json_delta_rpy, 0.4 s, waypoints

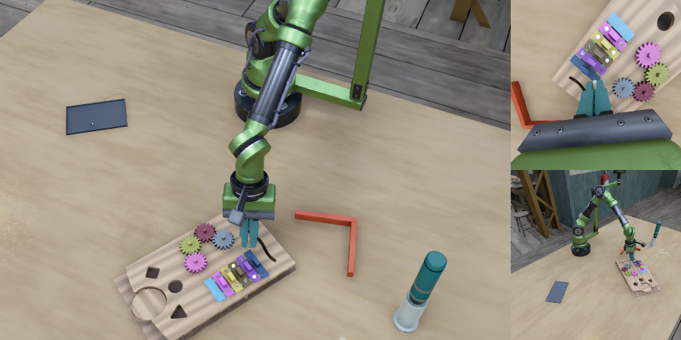R 418 144 68, 22 9 -97, 37 -93 0, 6. Camera 936 397 993, -57 -26 -78, -42 91 0

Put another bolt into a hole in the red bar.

{"arm": {"position": {"x": 2.7, "y": 1.8, "z": -10.2}, "grip": 0.00}}
